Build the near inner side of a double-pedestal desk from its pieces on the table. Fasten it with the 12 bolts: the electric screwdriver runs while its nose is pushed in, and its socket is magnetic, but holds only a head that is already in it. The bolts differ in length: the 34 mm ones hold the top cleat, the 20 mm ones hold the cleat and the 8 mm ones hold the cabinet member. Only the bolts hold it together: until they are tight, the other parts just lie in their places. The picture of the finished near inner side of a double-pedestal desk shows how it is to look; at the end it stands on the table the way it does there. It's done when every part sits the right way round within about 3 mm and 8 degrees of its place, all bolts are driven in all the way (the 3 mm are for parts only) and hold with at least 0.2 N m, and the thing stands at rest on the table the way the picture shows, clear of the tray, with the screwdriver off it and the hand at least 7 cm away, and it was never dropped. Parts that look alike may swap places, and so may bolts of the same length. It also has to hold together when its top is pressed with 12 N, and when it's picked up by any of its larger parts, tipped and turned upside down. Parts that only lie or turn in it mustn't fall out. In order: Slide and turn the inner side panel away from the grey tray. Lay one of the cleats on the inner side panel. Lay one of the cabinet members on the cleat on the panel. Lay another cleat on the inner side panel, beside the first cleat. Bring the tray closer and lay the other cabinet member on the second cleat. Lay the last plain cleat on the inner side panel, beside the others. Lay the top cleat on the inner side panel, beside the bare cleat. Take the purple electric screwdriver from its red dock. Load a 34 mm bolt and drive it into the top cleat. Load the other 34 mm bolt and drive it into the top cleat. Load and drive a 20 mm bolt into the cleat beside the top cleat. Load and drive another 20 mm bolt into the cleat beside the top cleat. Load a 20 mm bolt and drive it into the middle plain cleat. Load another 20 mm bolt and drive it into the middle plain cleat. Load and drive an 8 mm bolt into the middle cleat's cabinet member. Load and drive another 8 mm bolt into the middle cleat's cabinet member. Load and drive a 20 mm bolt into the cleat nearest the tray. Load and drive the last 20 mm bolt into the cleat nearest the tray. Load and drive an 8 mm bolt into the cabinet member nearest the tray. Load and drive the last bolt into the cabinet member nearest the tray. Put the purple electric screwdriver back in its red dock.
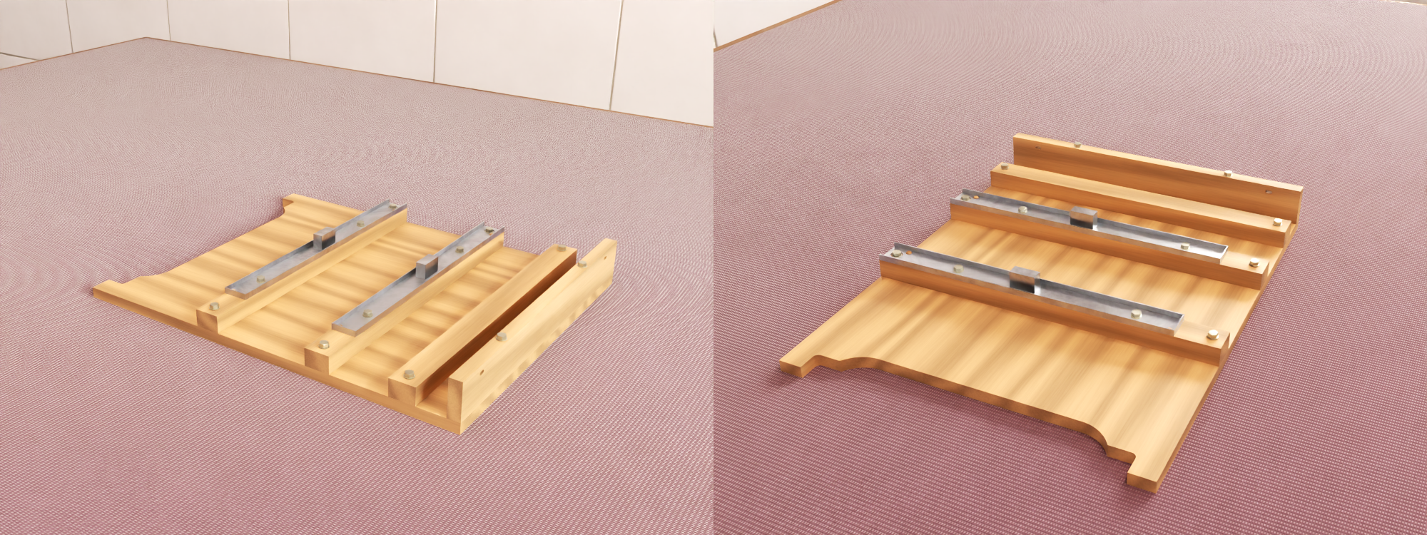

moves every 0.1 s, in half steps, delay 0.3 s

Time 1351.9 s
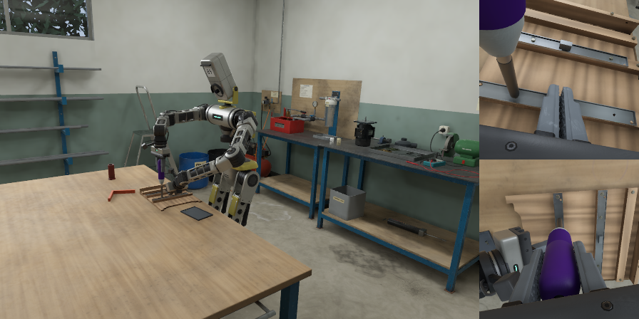C515 R395634695499600500429500570033e392574767 L405670704454561564581500558003e496604662

R502444500 L512468484492498492506
R502442502 L526460465481496483500
R500440502 L542462448471494473506
R500442500 L557476429465492465500
R500448498 L566494416459492462504
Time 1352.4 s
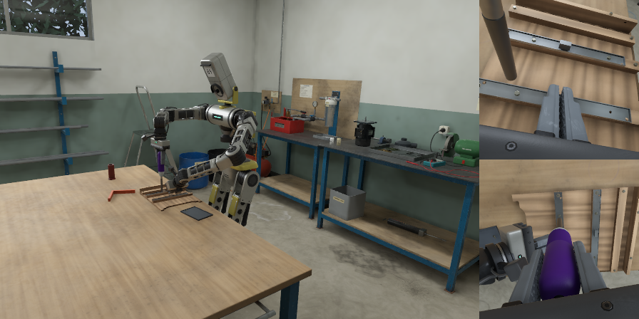C515 R396621695499600500429499570033e391566767 L407665701456566561581499559008e497597658

R500460498 L572508409457492462500
R502472500 L572516408457490462500
R502484500 L569530411457490464500
L563542420458490466500e484482500
R500498500 L547546439467492474500
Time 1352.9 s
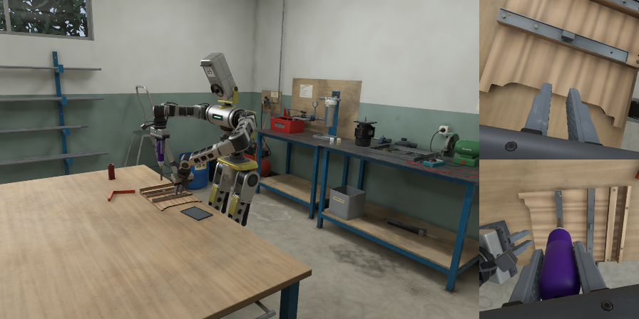C515 R396609695499600500429499570033e392561767 L422662683476591534576496565018e500582652

L530544459477496483504
L514536483488498491500
L505524495
L500512500
hold
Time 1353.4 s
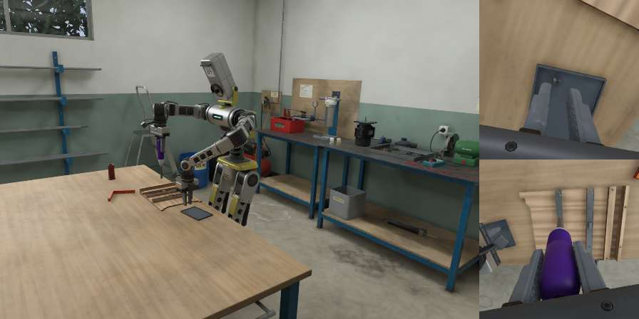C515 R396607695499600500429499570033e392560767 L436673664500600501570499572022e496579653

hold
L500500500500500500503
hold
L500500500500500500496
hold
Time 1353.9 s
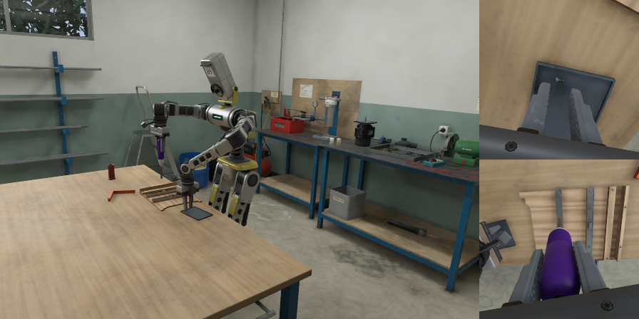C515 R396607695499600500429499570033e392560767 L436675664500600500570500572022e496580653

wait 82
L500502502
L497504503
L495508505
L492512506
L493512505
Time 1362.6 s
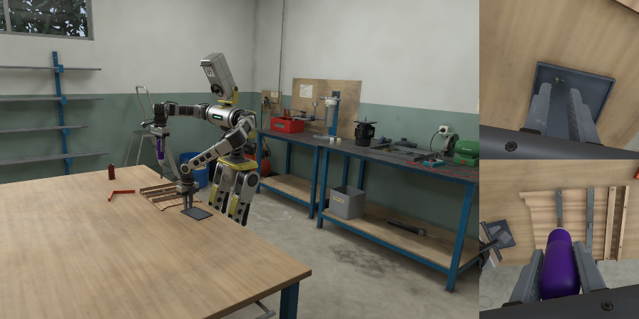C515 R396607695499600500429499570033e392560767 L436675664500600500570500572020e495581653

L495510503
L498508502
L500508502
L500506500
L500504500500500500497
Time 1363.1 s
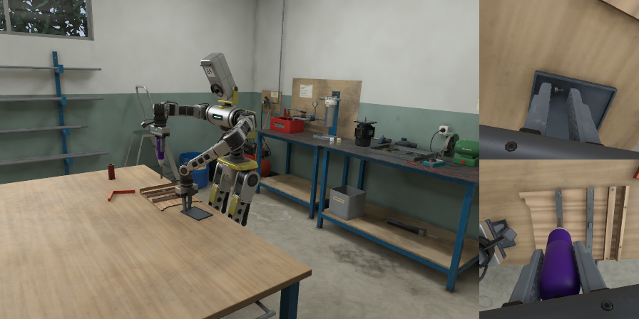C515 R396607695499600500429499570033e392560767 L435678665500600500570500572020e493582654

L500502500500500500496
hold
L502500500500500500497
hold
L500500500500500500497
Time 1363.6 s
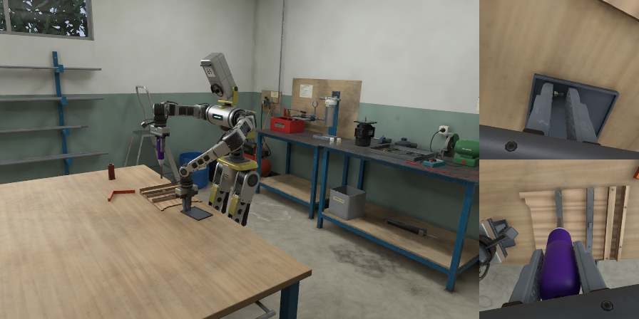C515 R396607695499600500429499570033e392560767 L435679665500600500569500572016e493583654

L500500500
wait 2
L502500498
L503500497
L505500495
L508500494
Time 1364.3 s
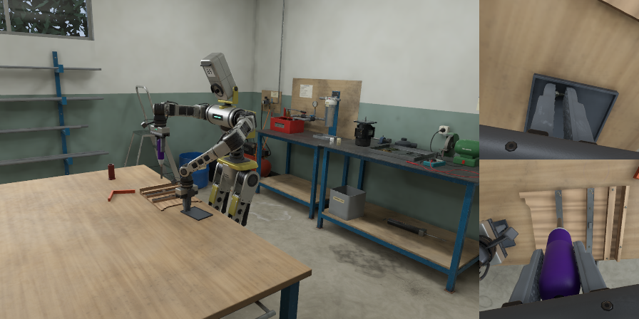C515 R396607695499600500429499570033e392560767 L435679665500600500570500572011e493583654

L508500494
L505500495500500500509
hold
hold
hold
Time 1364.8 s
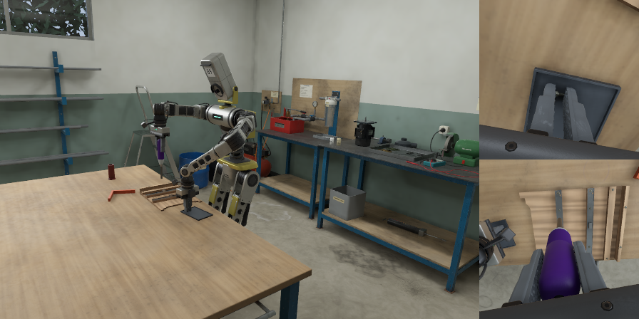C515 R396607695499600500429499570033e392560767 L436679664500600500570500572011e495583654

L500498500
L500496500
L500492500
L500488500500498500500
L502484500500492500500
L502486502500474500500
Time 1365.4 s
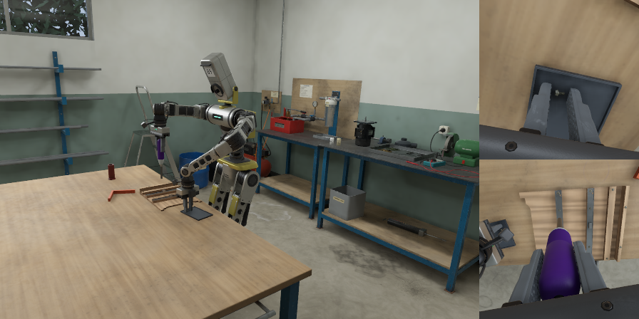C515 R396607695499600500429499570033e392560767 L436678664500600500570500572020e495582654

L503492503500454500500
L505496505500442500500
L505498505500436500500e500498500
L503500505500434500500
L503500505500434500500
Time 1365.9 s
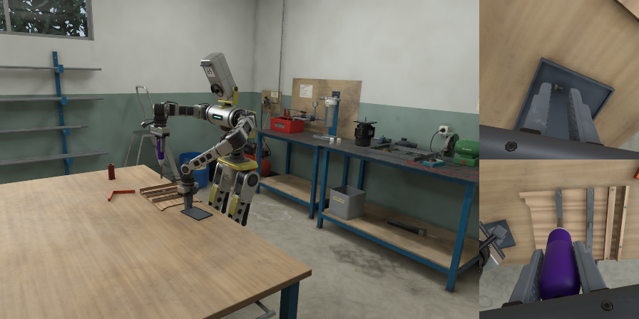C515 R396607695499600500429499570033e392560767 L437676664500600500545500589020e497581653

L505500505500434498500
L505500505500434500500
L505500505500434500500
L503498503500434500497
L503498503500434500509e502500498
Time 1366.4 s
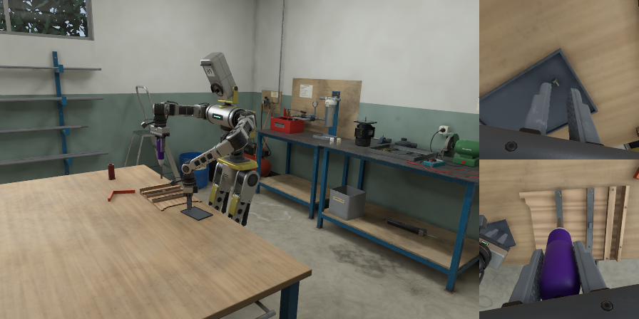C515 R396607695499600500429499570033e392560767 L438675665501600500492500600020e497582653

L505500505500436500497
L503500505500446500500
L502498502500460500497
L502498502500478500500
hold
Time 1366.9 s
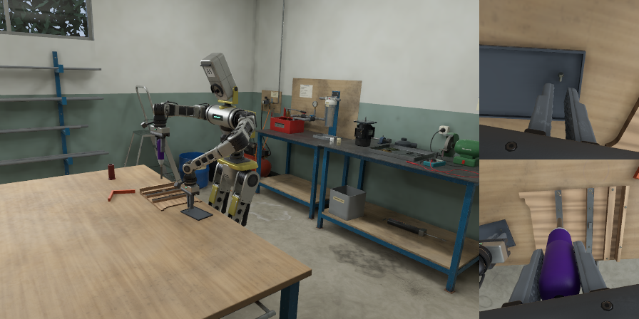C515 R396607695499600500429499570033e392560767 L439675667501600500437500578014e499583653

L500500500
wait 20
L500502500
L498504498
L497510497500502500500
L495514497500504500500
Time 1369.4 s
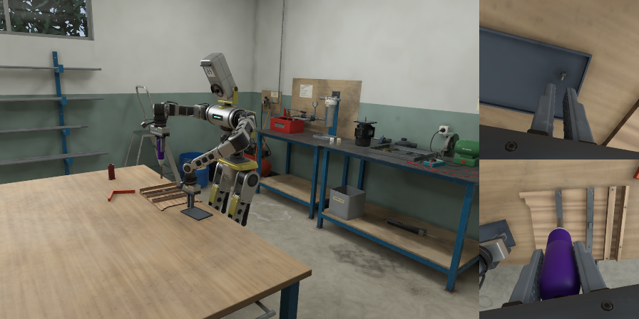C515 R396607695499600500429499570033e392560767 L439675667501600500427500569011e499583653

L495514497
L495510497
L496508499
L498506500
L500506500
